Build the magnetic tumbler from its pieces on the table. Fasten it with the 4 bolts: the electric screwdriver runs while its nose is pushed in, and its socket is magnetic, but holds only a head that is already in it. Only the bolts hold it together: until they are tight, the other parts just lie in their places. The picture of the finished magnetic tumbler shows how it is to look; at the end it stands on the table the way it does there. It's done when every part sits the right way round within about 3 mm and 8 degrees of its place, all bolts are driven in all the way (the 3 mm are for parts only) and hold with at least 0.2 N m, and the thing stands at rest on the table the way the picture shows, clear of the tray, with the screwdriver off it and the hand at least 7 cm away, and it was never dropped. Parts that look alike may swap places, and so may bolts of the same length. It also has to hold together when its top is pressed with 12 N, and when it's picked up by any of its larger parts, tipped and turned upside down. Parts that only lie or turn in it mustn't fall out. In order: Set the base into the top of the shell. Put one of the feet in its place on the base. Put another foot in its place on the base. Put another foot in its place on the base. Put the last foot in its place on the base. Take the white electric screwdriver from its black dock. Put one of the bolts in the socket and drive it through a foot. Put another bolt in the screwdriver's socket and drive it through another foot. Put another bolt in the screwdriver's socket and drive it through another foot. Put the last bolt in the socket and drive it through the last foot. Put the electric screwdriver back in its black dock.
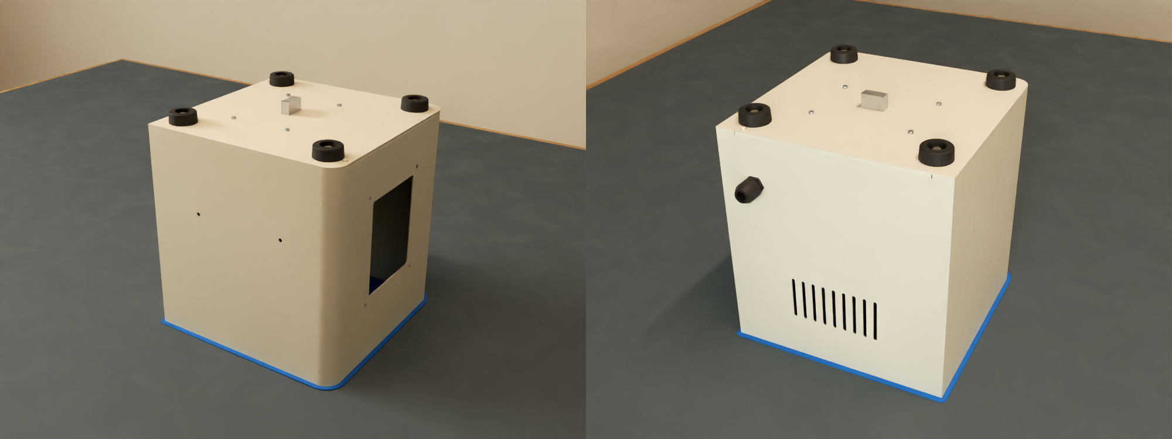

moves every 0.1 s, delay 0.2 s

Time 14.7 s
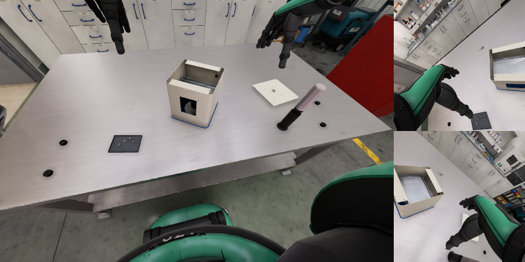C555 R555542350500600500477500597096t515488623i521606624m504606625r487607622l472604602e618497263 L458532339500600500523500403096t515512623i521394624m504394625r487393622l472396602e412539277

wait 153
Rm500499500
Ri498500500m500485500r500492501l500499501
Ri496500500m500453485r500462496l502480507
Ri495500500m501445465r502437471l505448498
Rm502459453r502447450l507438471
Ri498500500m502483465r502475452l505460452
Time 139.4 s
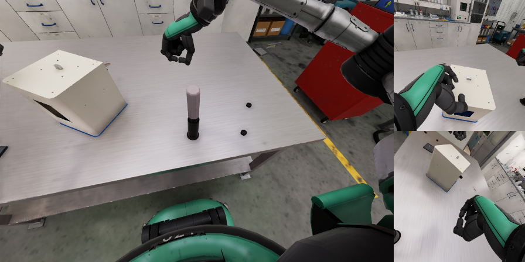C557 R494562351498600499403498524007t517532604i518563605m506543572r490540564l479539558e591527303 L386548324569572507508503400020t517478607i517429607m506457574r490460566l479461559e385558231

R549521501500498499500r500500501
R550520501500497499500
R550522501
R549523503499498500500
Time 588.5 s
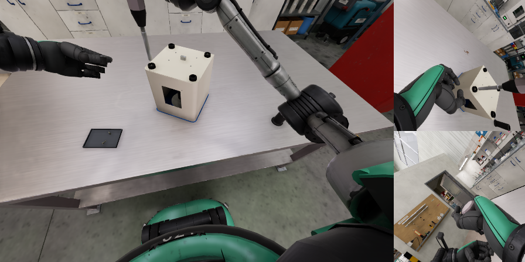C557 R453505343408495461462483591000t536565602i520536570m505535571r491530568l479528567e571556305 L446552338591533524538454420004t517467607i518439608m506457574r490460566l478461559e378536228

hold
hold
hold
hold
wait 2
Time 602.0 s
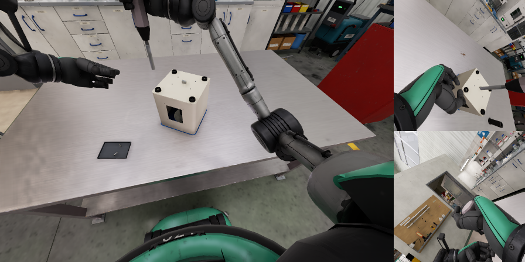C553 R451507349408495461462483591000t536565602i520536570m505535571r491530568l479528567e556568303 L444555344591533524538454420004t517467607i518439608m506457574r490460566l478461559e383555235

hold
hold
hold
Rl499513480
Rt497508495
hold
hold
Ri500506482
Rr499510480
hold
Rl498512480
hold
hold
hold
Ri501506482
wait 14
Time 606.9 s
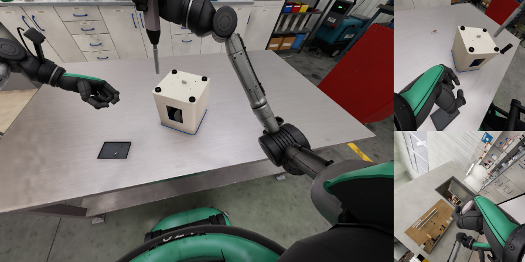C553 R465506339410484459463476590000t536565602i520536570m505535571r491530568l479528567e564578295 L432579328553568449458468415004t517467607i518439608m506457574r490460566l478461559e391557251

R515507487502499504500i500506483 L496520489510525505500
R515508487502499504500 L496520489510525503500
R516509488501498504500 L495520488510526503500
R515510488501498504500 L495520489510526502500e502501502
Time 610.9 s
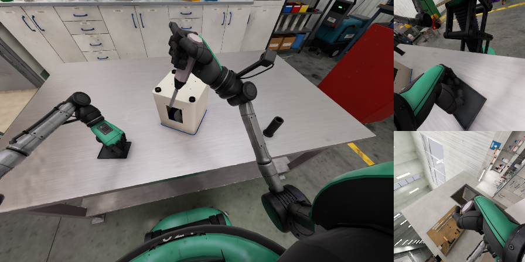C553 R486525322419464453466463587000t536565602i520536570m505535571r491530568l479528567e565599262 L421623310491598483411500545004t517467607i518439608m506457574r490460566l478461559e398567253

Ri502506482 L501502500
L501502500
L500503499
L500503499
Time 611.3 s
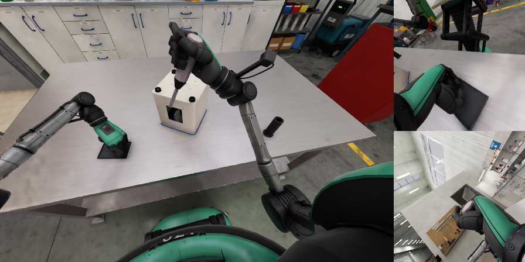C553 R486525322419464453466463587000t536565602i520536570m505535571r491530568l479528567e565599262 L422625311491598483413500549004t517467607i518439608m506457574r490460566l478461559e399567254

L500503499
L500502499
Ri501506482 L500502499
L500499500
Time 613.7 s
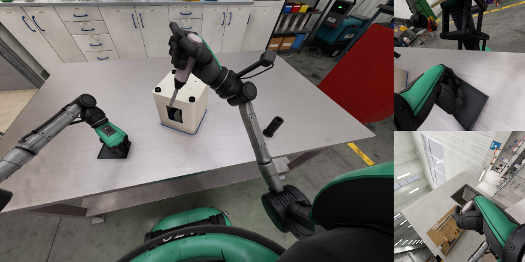C553 R486525322419464453466463587000t536566601i520536570m505535571r491530568l479528567e565599262 L422626311491598483413500549001t518465605i518441606m506457573r490460565l479461559e399567254

Lm500500497r500500497l501500497
Lt500497500i500502500m500500497r500500497
Li500502500m500500497l500500498
Rr499510481 Lt500498500i500503500m500500497r500500497l500500498
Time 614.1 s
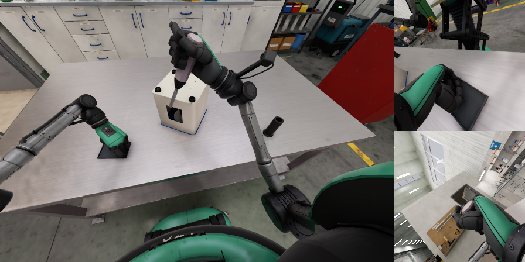C553 R486525322419464453466463587000t536566601i520536570m505535571r491530568l479528567e565599262 L422627311491598483413500549000t518460603i519446605m506457569r490460561l479461555e399568254

Ri500506482 Lt500499500i500502500m500500497l500500498
Lt500500501i500501501m500500497r500499497l500499498
Lt500498500i500502500
Lt500497499i500503499m500499498l500499499
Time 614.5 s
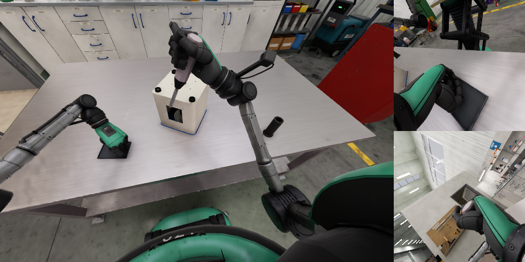C553 R486525322419464453466463587000t536566601i520536570m505535571r491530568l479528567e565599262 L422627311491598483413500549000t518460604i519446606m507457565r490460558l479460553e399568254

Rt497507496 Lr500499499l500499499
Lt500497499m500499498
Lt500498500i500502500m500499499r500499499l500499499
Ri501506482 Lr500499499
hold
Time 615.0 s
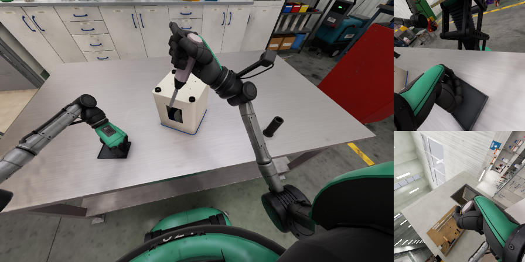C553 R486525322419464453466463587000t536566601i519536570m505535571r491530568l479528567e565599262 L422626311491598483413500549000t518460604i519446606m507455563r490459557l478459551e399568254

Lt500499500i500501500m500500501
Lm500500502r500500501l501501501
Lt500497499i500503499
Lt500496498i501504498m500501500r499499500
Li501505498m500500499l500499499
hold
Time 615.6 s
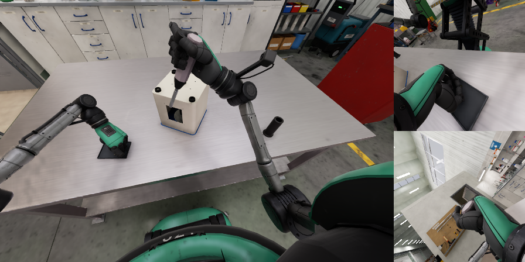C553 R486525322419464453466463587000t536566602i520536570m505535571r491530568l479528567e565599262 L422626311491598483413500549000t518459604i519446606m507455564r490458557l479459552e399568254

Lm500499499r500499499
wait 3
Rr498510480
Rt498507496 L499500500t500496499i500504499
L499498500t500497499i500503499
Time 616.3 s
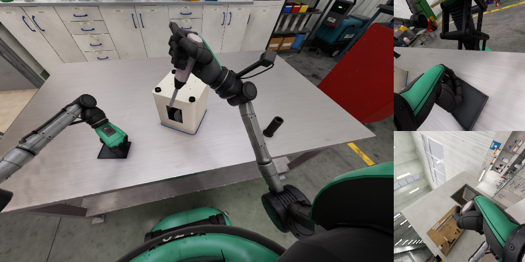C553 R486525322419464453466463587000t536566602i520536570m505535571r491530568l479528567e565599262 L422626311491598483413500549000t518459604i519446606m507455563r490457556l478458551e399568254

L500495500t500498499
Ri502506482 L501492500
L500491500t500497499
L500492500
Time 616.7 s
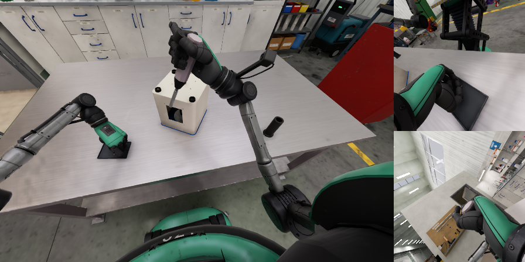C553 R486525322419464453466463587000t536565602i520536570m505535571r491530568l479528567e565599262 L422624311491598483413500549000t518460605i519446607m507455563r490457556l478458551e399567254

L500495500
hold
hold
hold
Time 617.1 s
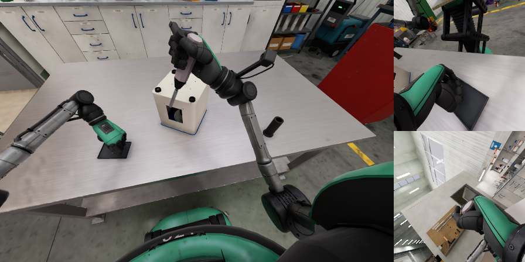C553 R486525322419464453466463587000t536565602i520536570m505535571r491530568l479528567e565599262 L422623311491598483413500549000t518459605i519446607m507455563r490457556l478458551e399567253

Li501504498
Ri501506483
Rr499510481
hold
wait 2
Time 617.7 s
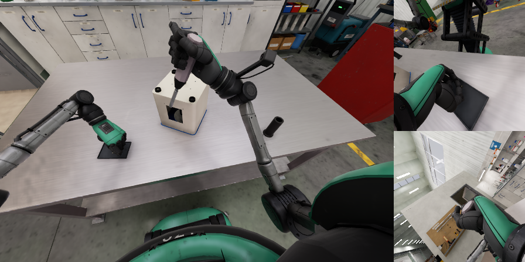C553 R486525322419464453466463587000t536565602i520536570m505535571r491530568l479528567e565599262 L422623311491598483413500549000t518459605i519446607m507455563r490457556l478458551e399567254

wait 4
L500498499
Ri501506482 L500496499499498501500t501496498e497496500
L501494499497495502500
L503491498496493504500e496493502
L505490497494491504500
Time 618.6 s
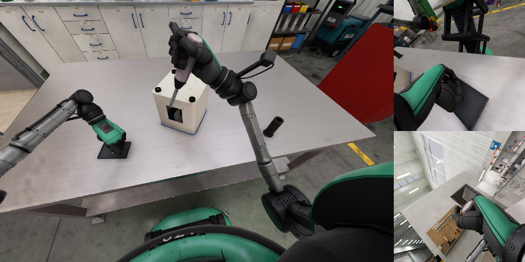C553 R486525322419464453466463587000t536565602i520536570m505535571r491530568l479528567e565599262 L422621311490598481411500546000t518459605i519446607m507455563r490457556l478458551e398565254

L506490496494490504500
L508491496493490504500
L508492497493491504500e500496502
L509492497493491504500
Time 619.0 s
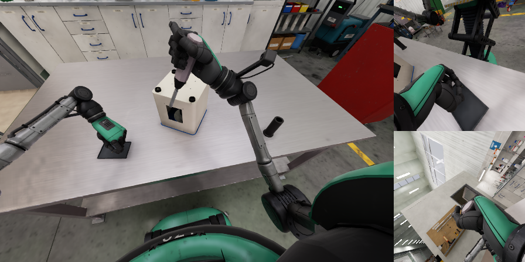C553 R486525322419464453466463587000t536565602i520536570m505535571r491530568l479528567e565599262 L425617309487594469405497532000t518459605i519446607m507455563r490457556l478458551e397564254

L508492497493490504500e498493502
L509492497493490503500
L509492498493490503500
L511493498493490503500
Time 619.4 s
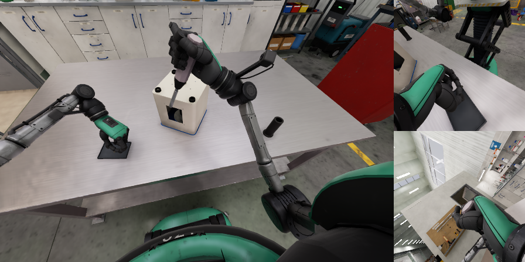C553 R486525322419464453466463587000t536565602i520536570m505535571r491530568l479528567e565599262 L428614307487590458402495520000t518459605i519446607m507455563r490457556l478458551e397562255

L511493499493490503500
Rr499510480 L510493499492490502500
L510492500492490502500
Ri500506482 L511493501493491501500
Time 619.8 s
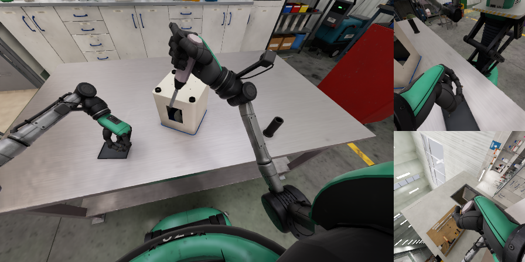C553 R486525322419464453466463587000t536565602i520536570m505535571r491530568l479528567e565599262 L433610307491583445400492504000t518459605i519446607m507455563r490457556l478458551e398562256

L511494501493491501500
L510494501492490501500
L510494502492490501500
L510494503492490501500
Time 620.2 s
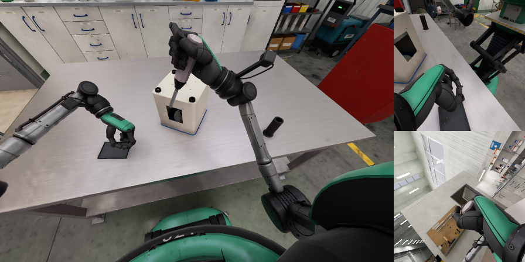C553 R486525322419464453466463587000t536565602i519536570m505535571r491530568l479528567e565599262 L437608307498577436401491492000t518459605i519446607m507455563r490457556l478458551e399563258

L510494503492490500500
Ri501506482 L509494504492490500500
L509495505492490500500
L510495506493490499500
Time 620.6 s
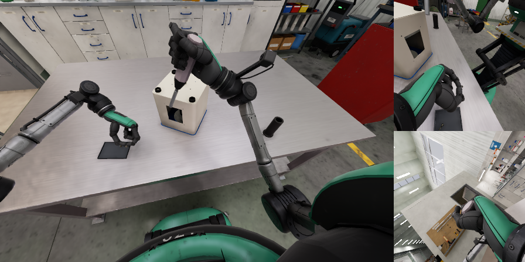C553 R486525322419464453466463587000t536565602i520536570m505535571r491530568l479528567e565599262 L443605308509568427403488477000t518459605i519446607m507455563r490457556l478458551e401564259

L509496506493491499500
L508495505492491499500
Rl498513481 L508495506492490499500
L508496506492490498500
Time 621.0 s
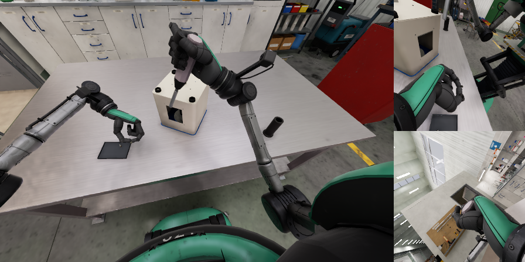C553 R486525322419464453466463587000t536565602i520536570m505535571r491530568l479528567e565599262 L447602311520559422407486465000t518459605i519446607m507455563r490457556l478458551e403564260

L508496506493490498500
L507496507493490498500
Rr498510480 L507497507493490497500
L507497508493490497500
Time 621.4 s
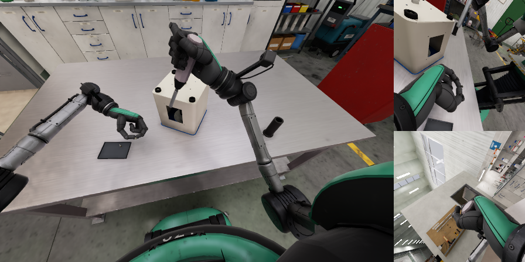C553 R486525322419464453466463587000t536565602i520536570m505535571r491530568l479528567e565599262 L451600314534549420413484453000t518459605i519446607m507455563r490457556l478458551e404566261

L507497508492490497500e501501501
R499499499 L506497508493490497500
R497499499e504499502 L506497508493490496500
R493500497e508498504 L506497508493490496500
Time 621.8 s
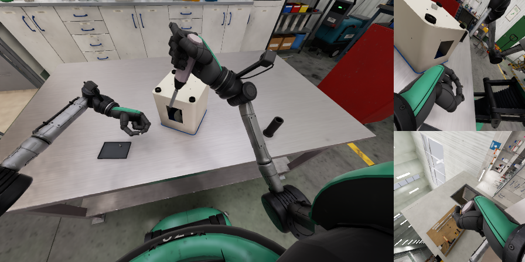C553 R486525322419464453466463587000t536565602i520536570m505535571r491530568l479528567e565599262 L454599317546540421419483444000t518459605i519446607m507455563r490457556l478458551e405566261

R488503495 L507497508493490496500
R483506494l498512480e497501499 L506498509494490496500
R479509494e496501499 L506497509494490495500
R478512495e498500500 L506497509494490495500
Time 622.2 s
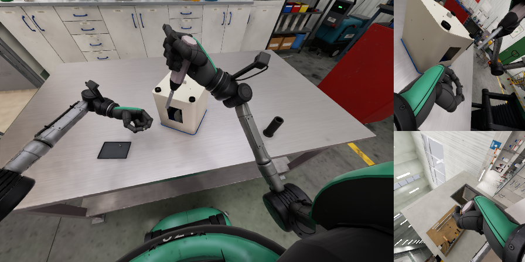C553 R480527320419464453466463586000t536565602i520536570m505535571r491530568l479528567e566599262 L457597322562527426428482433000t518459605i519446607m507455563r490457556l478458551e406568260

R478514496e500500502 L507498509494490495500
R481513497e501499503 L507498508494491495500
R485513497e500500500 L507499507495491495500
R490510498r499510481 L505499505496492496500
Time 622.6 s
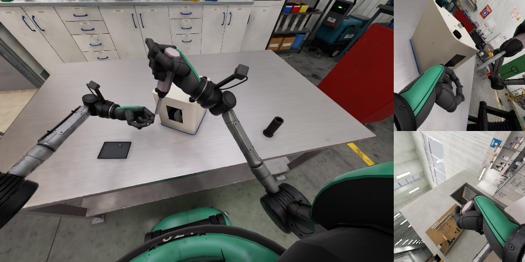C553 R472532319419464453466463586000t536565602i520536570m505535571r491530568l479528567e565599262 L460596326572517433435481426000t518459605i519446607m507455563r490457556l478458551e407571258

R495506498 L503499502497495497500
R498502499l499513480 L502500500499497498500
R499501499i502506482
L501499499
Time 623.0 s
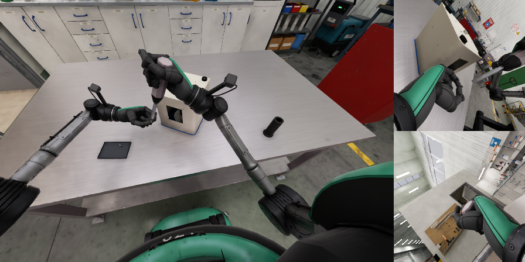C553 R469536318419464453466463587000t536565602i520536570m505535571r491530568l479528567e563600261 L462596328578510439441481422000t518459605i519446607m507455563r490457556l478458551e406573256

hold
hold
hold
Rl498512480
Ri501506482
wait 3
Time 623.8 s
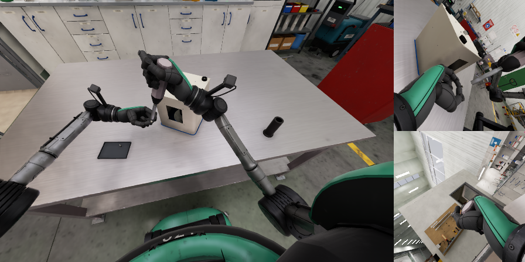C553 R469536318419464453466463587000t536565602i520536570m505535571r491530568l479528567e563600261 L462596328578510439441481422000t518459605i519446607m507455563r490457556l478458551e406573256

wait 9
Rr499510480
hold
hold
L500499499500498500500
Ri500506482 L500498499501496500500
L500498499503493499500
L500497499504490499500
L500497498504489499500
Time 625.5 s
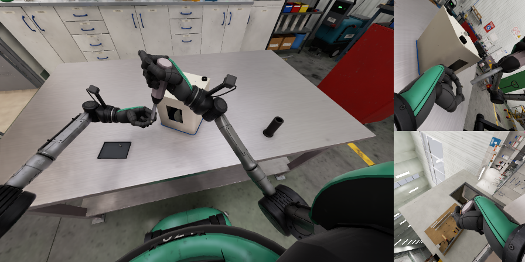C553 R469536318419464453466463587000t536565602i520536570m505535571r491530568l479528567e563600261 L462595328582511443446482418000t518459605i519446607m507455563r490457556l478458551e404574252

L500497498504488499500
L500498498504488500500
L500497498505489500500
Ri501506482l498512479 L501497498505489499500
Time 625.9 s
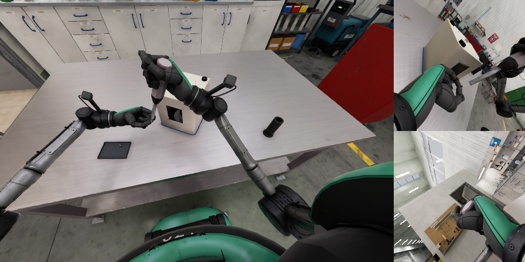C553 R469536318419464453466463587000t536565602i520536570m505535571r491530568l479528567e563600261 L463594328591514461462489408000t518459605i519446607m507455563r490457556l478458551e400577242

L501497499504488499500
L501498499504488499500
L501498498504489499500
Rr498510481 L501497498505489499500
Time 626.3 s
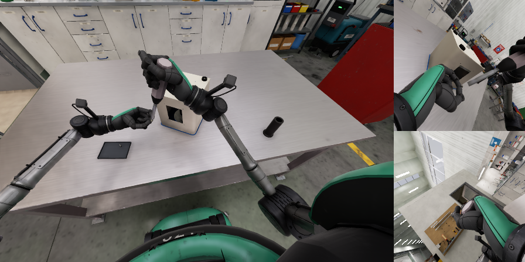C553 R469536318419464453466463587000t536565602i520536570m505535570r491530568l479528567e563600261 L463593328596516476477495403000t518459605i519446607m507455563r490457556l478458551e397578233

L501497498505489499500
L501497498504489499500
L501498499504488499500
L501498499504490499500
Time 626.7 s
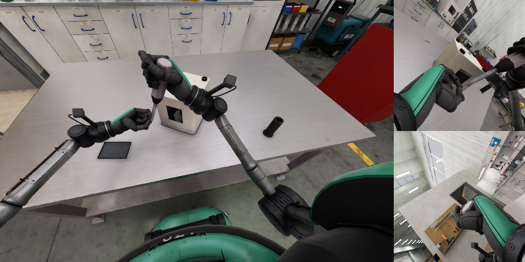C553 R469536318419464453466463587000t536565602i520536570m505535571r491530568l479528567e563600261 L464592328599516496495502400000t518459605i519446607m507455563r490457556l478458551e396580225

L500498499503493499500
L500499499
hold
L501500499500500500500
